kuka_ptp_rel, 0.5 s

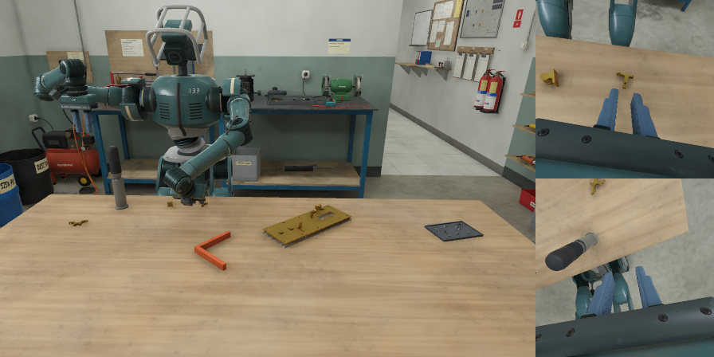R joints 120 71 -93 121 -68 106 -117, 341 -297 1045, 0 0 -100, -17 -99 0, 32. L joints 79 10 -103 51 -64 112 -147, 426 111 805, -73 12 -68, 16 99 0, 20. Torso joints 329. Base. Camera 1586 373 1347, -93 -1 -37, -1 100 0

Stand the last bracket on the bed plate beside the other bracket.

L: PTP_REL {A1 -1.45, A2 3.10, A3 -0.14, A4 6.79, A5 -0.31, A6 -3.19, A7 3.20}
